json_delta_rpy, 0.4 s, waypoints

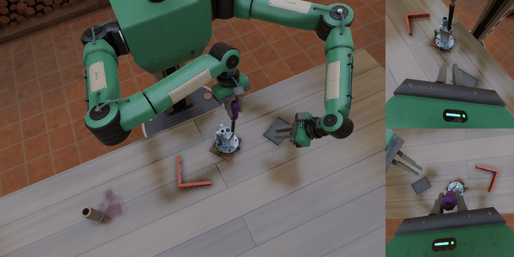R 488 88 267, 34 3 -94, 9 -100 0, 28. L 584 218 158, -49 -52 -70, -73 69 0, 15. Camera 897 -158 1062, -45 10 -88, 39 92 -9

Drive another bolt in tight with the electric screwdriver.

{"right": {"position": {"x": -0.4, "y": -0.6, "z": -5.2}, "rotation": {"roll": 0.2, "pitch": 0.0, "yaw": 0.0}, "grip": 0.00}, "left": {"position": {"x": 0.1, "y": -0.2, "z": 0.0}, "rotation": {"roll": 0.2, "pitch": -0.1, "yaw": 0.0}}}
